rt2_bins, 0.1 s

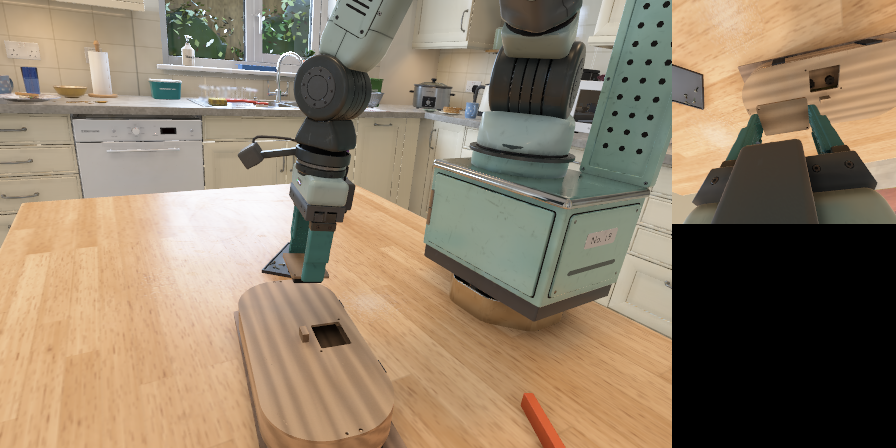R 382 -42 130, 9 -5 -99, 19 98 -3, 67. Camera 606 414 370, -47 -81 -35, -87 48 7

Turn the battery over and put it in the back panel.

0 127 141 125 130 129 129 84
